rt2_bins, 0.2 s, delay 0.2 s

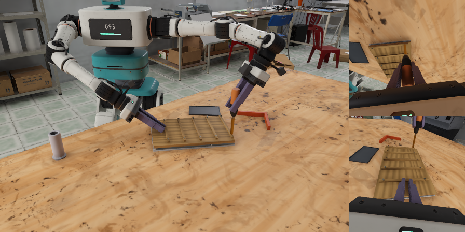R 466 290 40, -4 81 -58, 100 5 0, 12. L 471 555 152, 16 -47 -87, 95 32 0, 30. Base. Camera 1405 475 580, -88 -12 -45, -14 99 0

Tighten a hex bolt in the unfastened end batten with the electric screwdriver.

0 128 128 128 128 128 128 231 128 127 128 128 128 128 255 128 128 128
